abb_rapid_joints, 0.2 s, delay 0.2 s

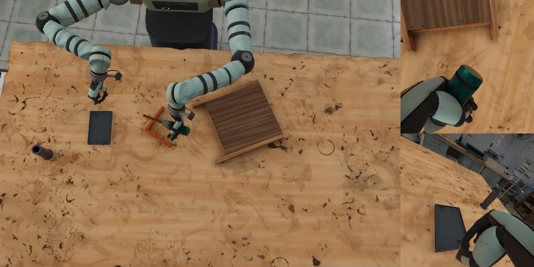R joints 77 82 -42 124 95 -115 140, 574 -282 93, 14 17 -98, 77 -64 0, 0, tips 15 33 90, 16 42 91, 6 37 59. L joints 108 37 -58 74 -144 98 0, 734 13 151, 83 -39 -39, 30 -27 91, 0, tips 13 -45 98, 20 -41 103, 4 -31 98. Torso joints 84. Base. Camera 1052 131 1466, -25 -1 -97, -4 100 1
T_ROB_R: MoveAbsJ [77.0,81.7,-42.1,124.5,94.8,-114.6,139.8], vmax, fine, tool0;
T_ROB_R: g_MoveTo 0.0;
T_ROB_R: Set_thumb [15.1,33.0,89.9];
T_ROB_R: Set_index [16.1,42.1,91.5];
T_ROB_R: Set_middle [5.7,36.8,58.5];
T_ROB_L: MoveAbsJ [107.7,36.5,-58.1,74.1,-143.7,98.4,-0.3], vmax, fine, tool0;
T_ROB_L: g_MoveTo 0.0;
T_ROB_L: Set_thumb [13.1,-45.2,98.0];
T_ROB_L: Set_index [19.5,-41.4,102.5];
T_ROB_L: Set_middle [4.1,-30.9,97.6];
Set_torso [83.6];
Set_base [0.0,0.0,0.0];

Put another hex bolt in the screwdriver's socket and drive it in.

T_ROB_R: MoveAbsJ [77.9,81.4,-42.5,125.0,95.5,-115.8,141.1], vmax, fine, tool0;
T_ROB_R: Set_thumb [15.3,34.0,89.9];
T_ROB_R: Set_index [16.0,40.8,90.7];
T_ROB_L: MoveAbsJ [107.4,37.4,-57.8,75.3,-143.4,98.7,-0.2], vmax, fine, tool0;
T_ROB_L: Set_thumb [19.1,-55.7,93.4];
T_ROB_L: Set_index [16.5,-30.4,97.5];
T_ROB_L: Set_middle [3.1,-27.9,95.6];
Set_base [15.6,-41.5,0.0];
